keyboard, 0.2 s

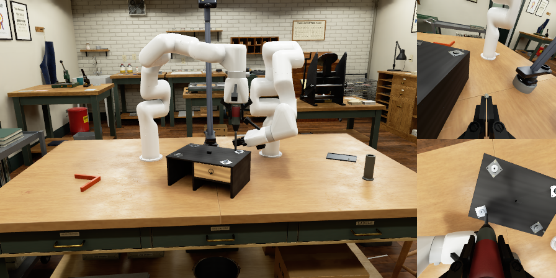R 113 276 1361, -1 100 -1, -99 -1 16, 36. L 135 441 1488, -87 33 36, 31 -17 93, 2. Camera 585, 0 27 96, 100 1 0

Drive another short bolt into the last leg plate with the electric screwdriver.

R> r1 x36 L> x2
